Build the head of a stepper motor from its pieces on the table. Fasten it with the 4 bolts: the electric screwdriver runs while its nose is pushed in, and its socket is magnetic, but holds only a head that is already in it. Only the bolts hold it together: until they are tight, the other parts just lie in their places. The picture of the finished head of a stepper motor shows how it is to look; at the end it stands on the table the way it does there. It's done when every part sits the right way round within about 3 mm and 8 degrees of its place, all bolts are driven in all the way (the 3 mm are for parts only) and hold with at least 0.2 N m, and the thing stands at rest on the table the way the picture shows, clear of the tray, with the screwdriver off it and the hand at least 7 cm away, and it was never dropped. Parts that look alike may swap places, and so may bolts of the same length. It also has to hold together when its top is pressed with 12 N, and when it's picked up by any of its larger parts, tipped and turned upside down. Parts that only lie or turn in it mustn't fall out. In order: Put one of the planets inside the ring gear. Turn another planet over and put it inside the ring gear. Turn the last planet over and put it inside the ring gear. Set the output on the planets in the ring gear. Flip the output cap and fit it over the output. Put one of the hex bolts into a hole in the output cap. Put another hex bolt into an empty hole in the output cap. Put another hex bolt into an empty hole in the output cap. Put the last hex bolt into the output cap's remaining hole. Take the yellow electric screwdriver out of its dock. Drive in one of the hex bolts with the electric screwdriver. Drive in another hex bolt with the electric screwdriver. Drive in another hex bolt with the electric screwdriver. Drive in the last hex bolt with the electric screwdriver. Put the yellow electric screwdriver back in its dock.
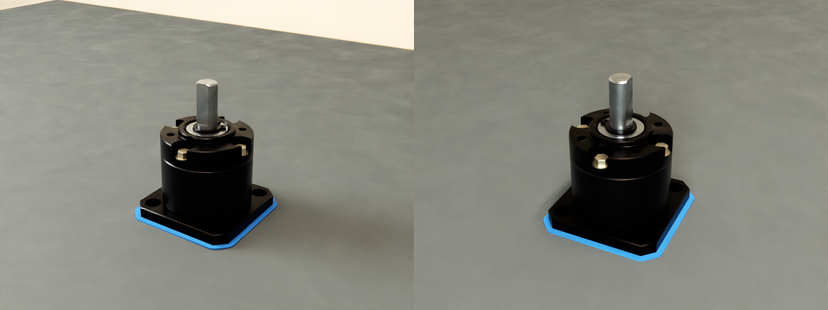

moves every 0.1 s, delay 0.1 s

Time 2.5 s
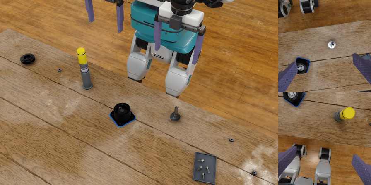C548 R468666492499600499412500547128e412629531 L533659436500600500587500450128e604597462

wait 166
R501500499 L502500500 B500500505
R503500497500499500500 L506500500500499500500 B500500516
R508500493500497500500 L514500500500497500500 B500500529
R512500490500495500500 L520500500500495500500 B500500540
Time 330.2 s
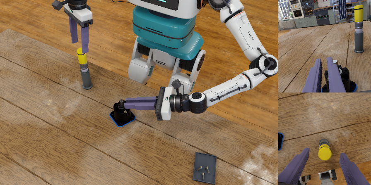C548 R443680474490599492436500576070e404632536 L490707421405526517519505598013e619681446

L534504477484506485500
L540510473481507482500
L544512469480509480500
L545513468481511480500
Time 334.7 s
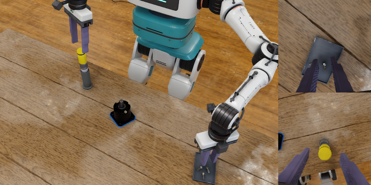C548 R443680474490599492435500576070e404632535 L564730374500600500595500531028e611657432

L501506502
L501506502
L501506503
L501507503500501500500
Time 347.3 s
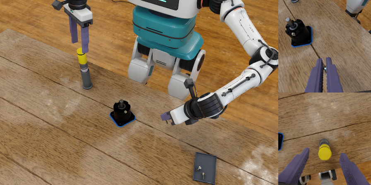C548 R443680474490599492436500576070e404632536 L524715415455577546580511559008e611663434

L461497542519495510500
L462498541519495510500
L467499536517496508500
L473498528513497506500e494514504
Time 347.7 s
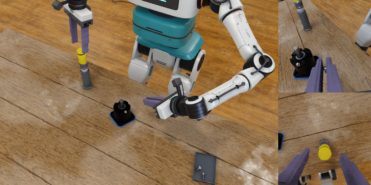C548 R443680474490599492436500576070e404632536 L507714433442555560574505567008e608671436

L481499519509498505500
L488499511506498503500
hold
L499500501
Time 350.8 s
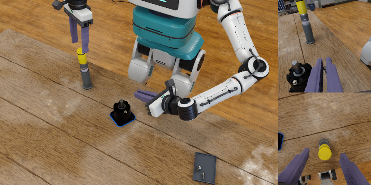C548 R443680474490599492436500576070e404632536 L499713440437543564571501570008e605676437

L484501492
L482502490
L482503491
L487504494
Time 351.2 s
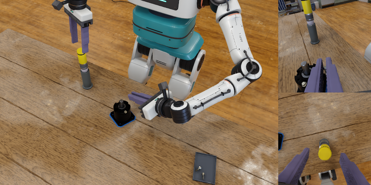C548 R443680474490599492436500576070e404632536 L493713436437543564572500570008e598677435

L494506497
L498506499
L500506500
L500505500
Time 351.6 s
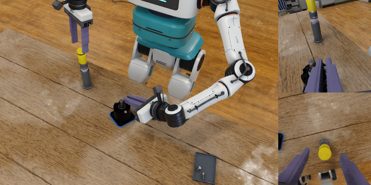C548 R443680474490599492435500576070e404632536 L489716435437543564572501570008e593678435

L499505501
L499504501501500501500
L499503501
L499503502501500501500
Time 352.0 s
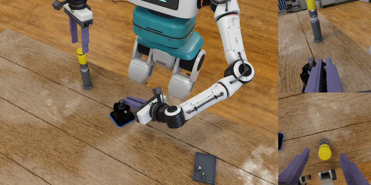C548 R443680474490599492435500576070e404632536 L489717435436542565571501570008e593679435

L498503502502500502500
L499503502502500502500
L500503500502500502500
L500500499502500502500
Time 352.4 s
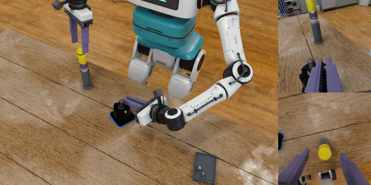C548 R443680474490599492436500576070e404632536 L488718435435539566571501570008e592681436

L500499499503500502500
L500499499503500503500
L501500499502500503500
L501500499502500502500
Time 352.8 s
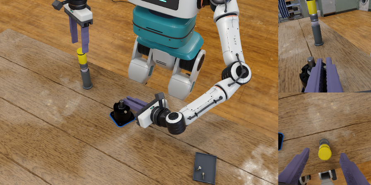C548 R443680474490599492436500576070e404632536 L489718435434534567572501570008e591682436

L501499499503500502500
L501499499503500503500
L501500499502500503500
L501501499502500502500
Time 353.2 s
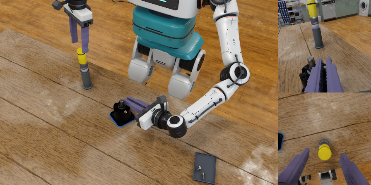C548 R443680474490599492436500576070e404632536 L489717435433528569572501570008e590684437

L501501499503500502500
L501500499502500502500
L501500499502500502500
L501500498502500502500
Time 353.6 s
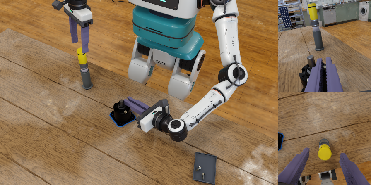C548 R443680474490599492436500576070e404632536 L489718435432524569572501570008e589685438

L501500499502500502500
hold
hold
hold
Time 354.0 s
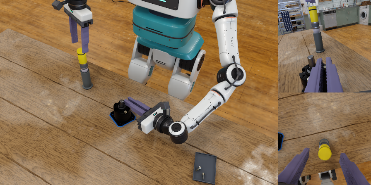C548 R443680474490599492436500576070e404632536 L489718434431520570572501570008e588686438

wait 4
L500501499500500500505
hold
hold
hold
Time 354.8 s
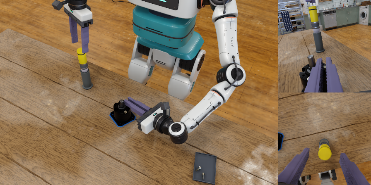C548 R443680474490599492436500576070e404632536 L489718434431520570572501570012e588686438

hold
hold
hold
hold
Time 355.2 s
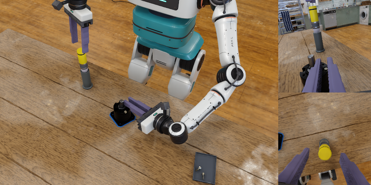C548 R443680474490599492436500576070e404632536 L489718434431520570572501570013e588686438

hold
hold
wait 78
L500498500
L500494500
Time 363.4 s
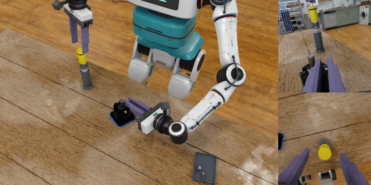C548 R443680474490599492436500576070e404632536 L489718434431520570572501570013e588686438

L501488500
L502483500
L503479498500500499500e511489494
L506478495499499497540
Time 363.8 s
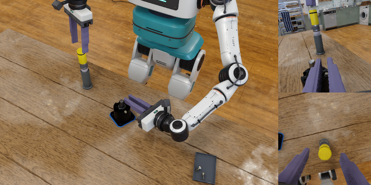C548 R443680474490599492435500576070e404632536 L490713434431520570572501570013e590685438

L513482489497499492540
L521489482495499489540
L530498475494498485540
L535504470493497481521
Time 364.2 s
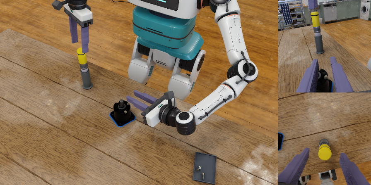C548 R443680474490599492436500576070e404632535 L496706429433530568570496571039e596677434

L538507467491496480500
L539509467490495480500
L539508467490494480500
L539508467490494480500e509476496
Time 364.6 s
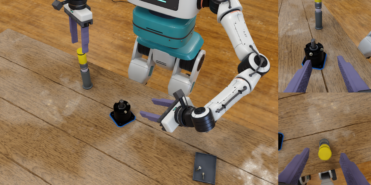C548 R443680474490599492435500576070e404632535 L512708416442557558563486577060e603667432

L541508465490494480500
L542508463489493481500
L543509463489492481500
L543510464488492481500
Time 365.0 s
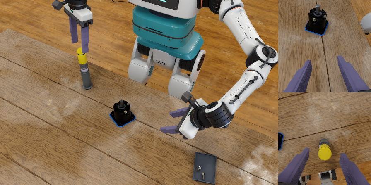C548 R443680474490599492436500576070e404632536 L530712400457579543549481585060e606658431

L541511465488492482500
L540510465487491483500
L539511465487491483500e505490501
L537512466487491484500
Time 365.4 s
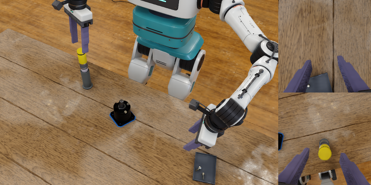C548 R443680474490599492436500576070e404632536 L549716385477594523532485593060e609654431

L533512470488492486500
L527511477490494489500
L520508485492496492500
L513506490495497495500
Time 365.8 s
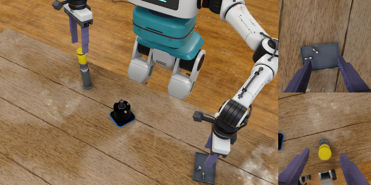C548 R443680474490599492435500576070e404632536 L564721372496600505519496598060e610652431

hold
L501502499499500499500
hold
L500500500
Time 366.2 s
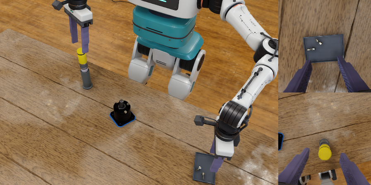C548 R443680474490599492436500576070e404632536 L568723370500600500516500599060e611652431

hold
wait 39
L500500500500501500468
L499501500500505500500
L498501501500511500500
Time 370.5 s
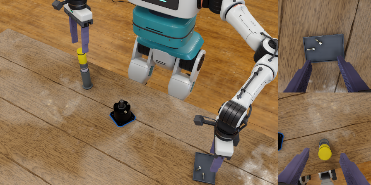C548 R443680474490599492436500576070e404632536 L568723370501600500517500599060e611652431

L498502501500519500500
L497502501500528500500
L496503501500536500500e498498499
L495504501500542500500
